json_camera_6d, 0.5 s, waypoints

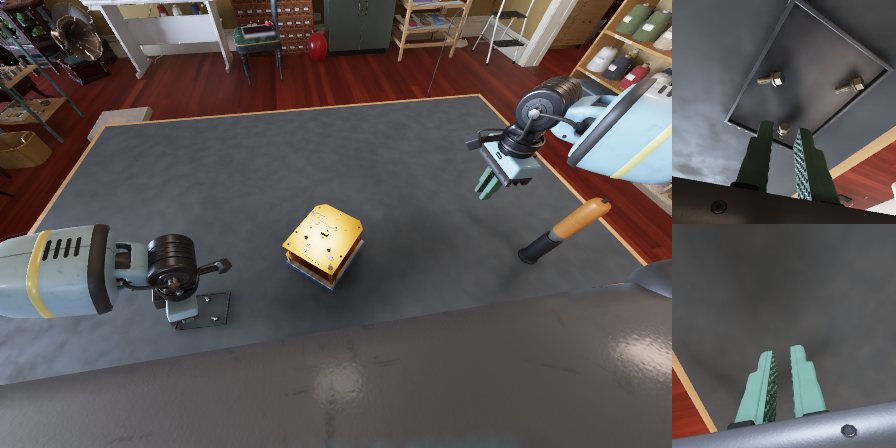R 349 -77 567, 0 58 82, -12 -81 57, 14. L -341 201 549, -31 66 68, 43 74 -52, 20. Camera 592, 0 -57 -82
{"right": {"position": [0.349, -0.077, 0.567], "rotation": [-0.993, 0.099, -0.069, -0.120, -0.812, 0.571], "gripper": 0.014}, "left": {"position": [-0.341, 0.201, 0.549], "rotation": [0.849, -0.133, 0.511, 0.429, 0.739, -0.519], "gripper": 0.020}}

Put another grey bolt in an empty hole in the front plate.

{"right": {"position": [0.349, -0.077, 0.567], "rotation": [-0.993, 0.099, -0.069, -0.120, -0.811, 0.572], "gripper": 0.014}, "left": {"position": [-0.345, 0.208, 0.557], "rotation": [0.849, -0.134, 0.511, 0.429, 0.740, -0.518], "gripper": 0.020}}
